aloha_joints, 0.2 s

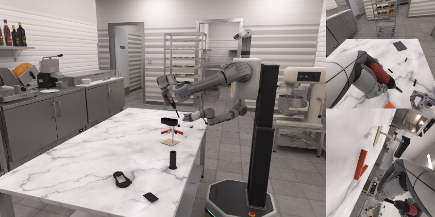R joints -8 19 -45 104 -70 -22 2, 505 -62 863, 94 -24 -25, 27 96 6, 0, tips 19 46 122, 20 57 123, 7 48 69, -11 46 61. L joints 63 28 -54 90 85 -69 14, 613 -65 1012, -41 -10 -91, -48 87 12, 26, tips 15 -30 134, 27 -75 136, 7 -70 135, -11 -68 131. Torso joints 802. Base. Camera 140 1751 1424, 28 -93 -24, -96 -29 0
[1.105, 0.483, -0.941, 1.579, 1.484, -1.202, 0.237, 0.25, 0.015, -0.030, 0.134, 0.027, -0.075, 0.136, 0.007, -0.070, 0.135, -0.011, -0.068, 0.131, -0.134, 0.325, -0.793, 1.809, -1.224, -0.389, 0.036, 0.00, 0.019, 0.046, 0.122, 0.020, 0.057, 0.123, 0.007, 0.048, 0.069, -0.011, 0.046, 0.061, 0.802, 0.000, 0.000, 0.000]

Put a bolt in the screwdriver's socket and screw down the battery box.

[1.111, 0.510, -0.936, 1.657, 1.456, -1.203, 0.289, 0.10, 0.021, -0.070, 0.116, 0.021, -0.041, 0.121, 0.007, -0.063, 0.133, -0.011, -0.068, 0.131, -0.135, 0.325, -0.793, 1.809, -1.226, -0.389, 0.036, 0.00, 0.021, 0.050, 0.120, 0.020, 0.052, 0.121, 0.007, 0.048, 0.069, -0.011, 0.046, 0.061, 0.802, 0.000, 0.000, 0.000]
